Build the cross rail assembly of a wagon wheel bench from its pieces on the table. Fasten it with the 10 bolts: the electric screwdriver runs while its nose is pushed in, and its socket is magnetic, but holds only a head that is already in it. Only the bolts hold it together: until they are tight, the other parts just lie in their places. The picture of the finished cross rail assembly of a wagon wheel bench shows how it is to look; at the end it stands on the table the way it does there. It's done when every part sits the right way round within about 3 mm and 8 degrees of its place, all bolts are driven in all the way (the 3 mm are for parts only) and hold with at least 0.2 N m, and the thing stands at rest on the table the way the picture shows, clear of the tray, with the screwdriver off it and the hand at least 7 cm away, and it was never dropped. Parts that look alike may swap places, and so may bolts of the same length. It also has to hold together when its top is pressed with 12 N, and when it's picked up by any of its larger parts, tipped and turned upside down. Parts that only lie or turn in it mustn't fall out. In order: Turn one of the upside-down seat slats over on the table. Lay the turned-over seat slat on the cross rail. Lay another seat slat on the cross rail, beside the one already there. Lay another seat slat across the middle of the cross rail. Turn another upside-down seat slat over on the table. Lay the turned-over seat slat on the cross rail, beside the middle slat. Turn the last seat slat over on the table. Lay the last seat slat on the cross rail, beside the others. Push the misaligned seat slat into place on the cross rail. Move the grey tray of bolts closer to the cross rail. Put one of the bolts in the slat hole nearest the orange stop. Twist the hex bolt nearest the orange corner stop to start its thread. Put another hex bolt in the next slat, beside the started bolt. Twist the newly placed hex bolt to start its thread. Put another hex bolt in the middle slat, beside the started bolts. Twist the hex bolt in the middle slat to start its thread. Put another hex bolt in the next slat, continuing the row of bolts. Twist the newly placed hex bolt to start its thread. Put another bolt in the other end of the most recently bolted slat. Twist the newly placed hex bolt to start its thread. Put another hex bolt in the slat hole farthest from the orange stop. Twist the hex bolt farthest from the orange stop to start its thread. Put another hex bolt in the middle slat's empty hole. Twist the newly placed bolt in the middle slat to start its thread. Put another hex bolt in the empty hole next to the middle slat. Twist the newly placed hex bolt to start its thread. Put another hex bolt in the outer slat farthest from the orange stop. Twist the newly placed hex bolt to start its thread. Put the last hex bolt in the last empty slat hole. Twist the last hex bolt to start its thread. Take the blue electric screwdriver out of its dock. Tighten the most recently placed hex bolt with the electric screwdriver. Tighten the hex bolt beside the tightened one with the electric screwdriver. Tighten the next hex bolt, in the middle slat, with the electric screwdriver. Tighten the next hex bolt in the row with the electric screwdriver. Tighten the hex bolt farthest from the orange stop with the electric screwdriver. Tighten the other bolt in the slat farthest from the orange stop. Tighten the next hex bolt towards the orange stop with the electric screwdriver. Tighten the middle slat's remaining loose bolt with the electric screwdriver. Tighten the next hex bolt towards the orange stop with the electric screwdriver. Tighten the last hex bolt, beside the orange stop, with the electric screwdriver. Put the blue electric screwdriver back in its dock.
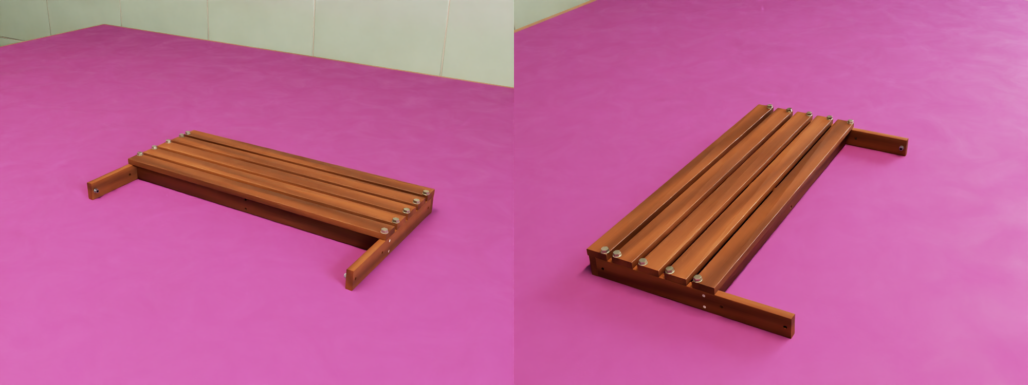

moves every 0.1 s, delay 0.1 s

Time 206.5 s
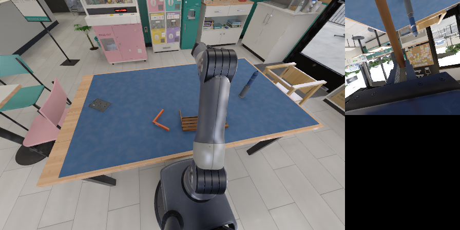C553 R592585411597522494506500600018e533547333

R501503499499500481500
R500512499499500481500
R500518499499500482500
R501519499499500483500
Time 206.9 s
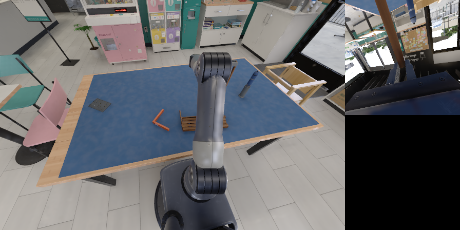C553 R592587411600493494506500600018e533553340

R502517498499500486500
R501513498500500490500
hold
R501501499500501499500
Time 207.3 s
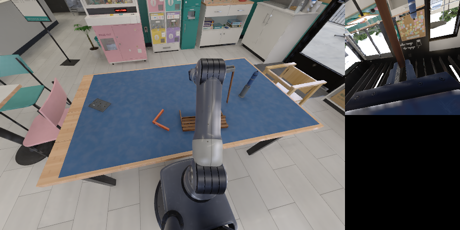C553 R592594411597475494506500600018e534560345

hold
R500500499
hold
hold
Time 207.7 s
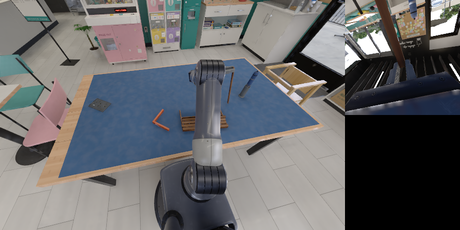C553 R592594411596475494507500600018e534560345

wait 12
R500501499
R500505499
R499507499
R496508499
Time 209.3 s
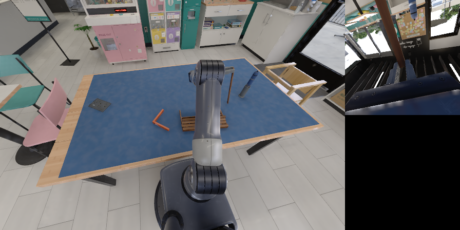C553 R592596411596475494507500600018e534561346

R490508500500500502500
R484512501500500508500
R479515501501500513500
R476516501501500517500
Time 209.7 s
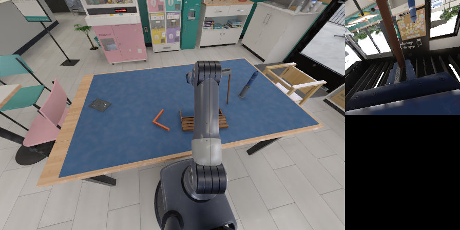C553 R587599411598480494507500600019e530561346

R475517501501500520500
R475517501501500520500
R476518501501500519500
R476519501501500519500
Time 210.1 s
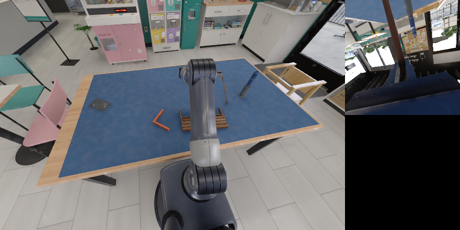C553 R575606412600506493507500600018e524558343

R478520500501500519500
R479520500501500519500
R479522500501499520500
R480522500501500520500
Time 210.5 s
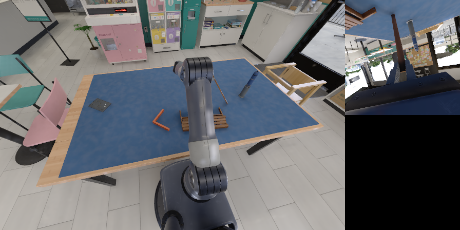C553 R565614413594533494506500600018e521556341

R481523500501500519500
R481522500501500518500
R482523500501500519500
R482524500501500520500
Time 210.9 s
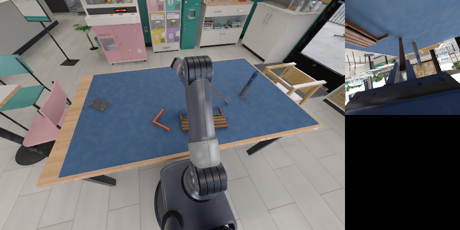C553 R556624413582558495506501600018e521554340

R484524501502500519500
R485524501502500519500
R486525500501500519500
R486525500501500519500
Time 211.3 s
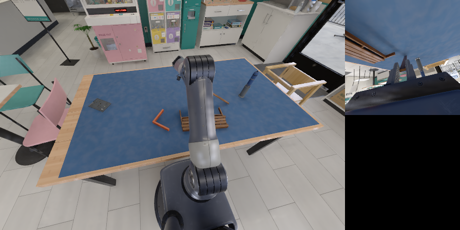C553 R549635414562578496506500600018e523554339

R488525500501500518500
R490525500501500518500
R491526500501500519500
R492526499501500519500
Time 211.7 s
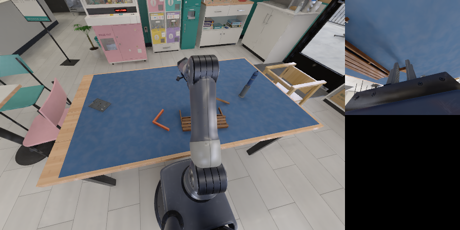C553 R544647414539592497506501600018e527554340

R493527499502500519500
R494527500502500518500
R496526500501500517500
R497525499501500515500
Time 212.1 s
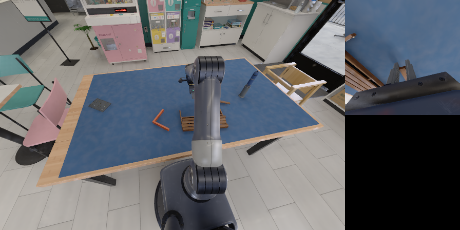C553 R540659414513599499506500600019e533557343

R498522499501500511500
R498519499
R499513499500500501515
R500506498500500500509
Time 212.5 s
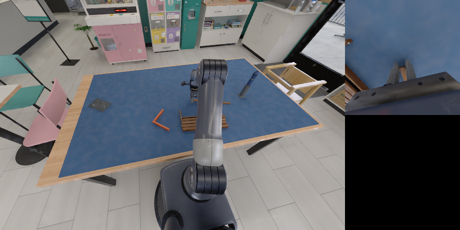C553 R539669414500600500506500600019e536561345

hold
hold
hold
hold
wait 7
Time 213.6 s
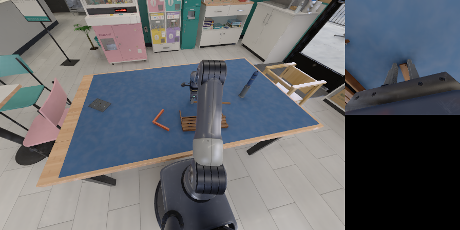C553 R539669414500600499506501600028e536561345

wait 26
R501495499500500500504
R504487500
R514480499
R527479498
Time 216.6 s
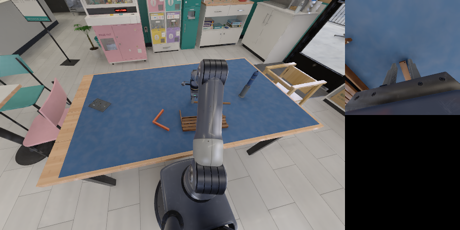C553 R542665414500600499506501600032e537558344

R538482498
R544489497
R547494497
R546498497
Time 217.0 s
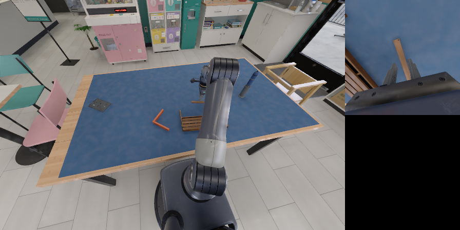C553 R560659413500600499506501600032e546557341

R539506497
R526516498
R514520499
R505518499
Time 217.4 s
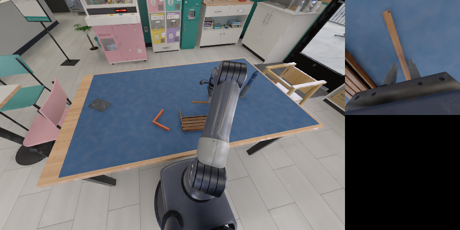C553 R572665412499600499506501600032e552562343

R501511499
R500504499
hold
hold
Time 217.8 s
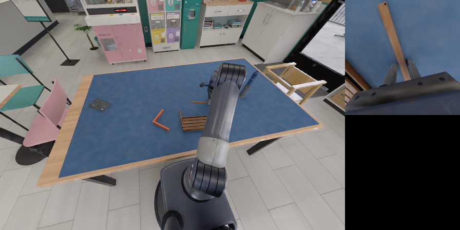C553 R573668412500600499506501600032e553563344

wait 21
R500500499
R500501499
R501502499
R501502499
hold
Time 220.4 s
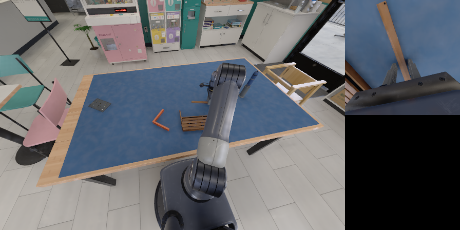C553 R573669412500600499506501600032e553564344

hold
R500499499500500500495
hold
hold
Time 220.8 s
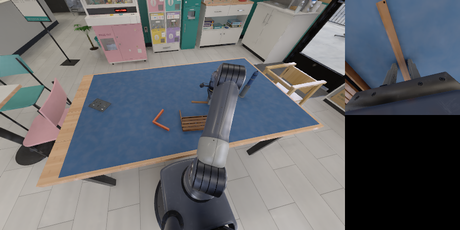C553 R573669412500600499506501600027e553564344

R500499499501500500495
hold
R500499499500500500495
hold
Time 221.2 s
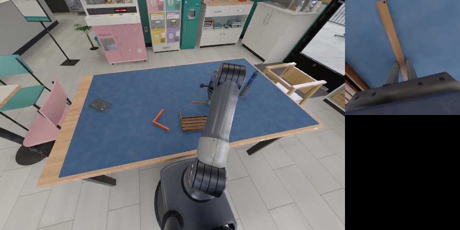C553 R573669412500600500506500600018e553564344

R499500499500500500495
hold
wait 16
R500496499
R499488498
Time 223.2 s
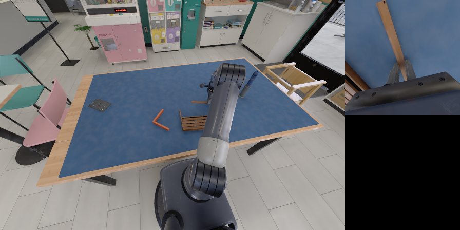C553 R573669412500600500506500600018e553563344

R496478493500499500500
R490472484499498500500
R484472474496498500500
R479480467494496500500
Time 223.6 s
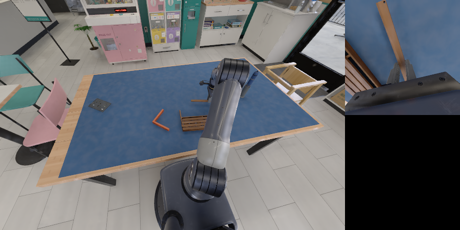C553 R569658405500600497504503600018e550554338

R475488463493495500500
R473494459492494500500
R473498459492494500500
R473499458491495500500
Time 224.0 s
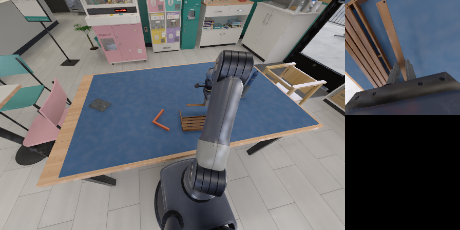C553 R557655389501599487495513599018e544545331

R475503462492495500500
R482512473
R489517482498499500500
R496517491
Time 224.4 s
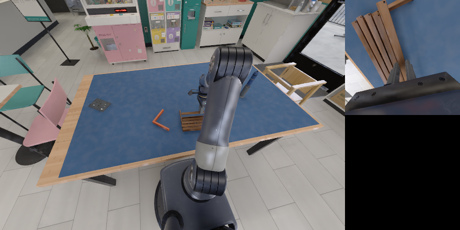C553 R549660376502598479491521597018e540543328

R499512497
R500506499
hold
R501499500
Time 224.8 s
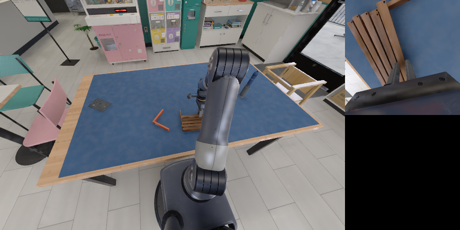C553 R549663376502598479491521597018e540544330

hold
hold
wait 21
R500501499500500501500
R500502499
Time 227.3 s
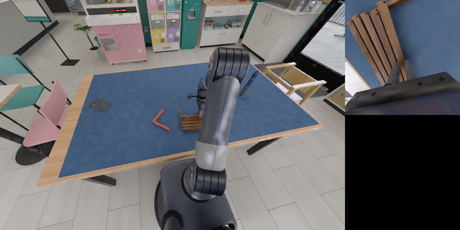C553 R549663376501598479491521597018e540544330

R500502499
R500501499
hold
R500500499500500501500
hold
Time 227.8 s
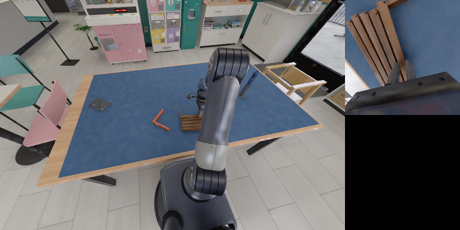C553 R549664376501598479491521597018e540545330

hold
hold
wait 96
R500500499500500500515
R500500499500500500505
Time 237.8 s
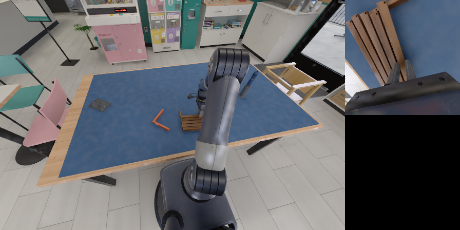C553 R549664376501598479491521597019e540545330

hold
hold
R502495500500501500500
R506485499500502500500
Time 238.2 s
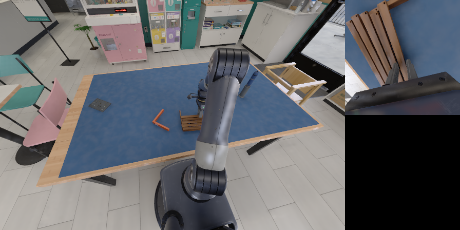C553 R549664375501598479491521597023e540545330

R511480499501510500495
R516482499502525500500
R519487499503537500495
R520491499503542499500
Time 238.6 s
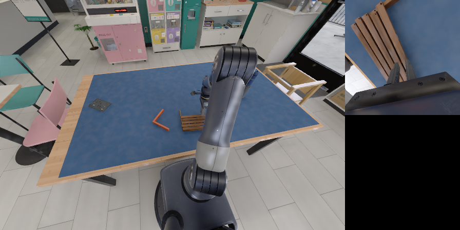C553 R554657375496598481516519597014e544541325

R520494499502544499496
R520496500502543499500
R521497500502544498497
R522498500501543497500
